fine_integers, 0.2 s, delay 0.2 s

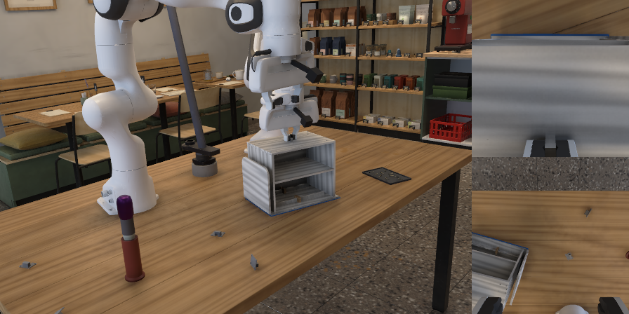R 618 -237 1143, 0 0 -100, 0 -100 0, 80. L 431 10 971, 0 0 -100, -31 -95 0, 8. Camera 1325 -1063 1343, -70 65 -30, 69 72 -6
61840,-23663,114320,-31415,-32,38,8000,43118,1015,97110,31016,-4952,-12,847

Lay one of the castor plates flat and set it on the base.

62201,-25715,109621,-32100,-2972,878,5000,43077,1406,98879,31019,-4952,-22,2425
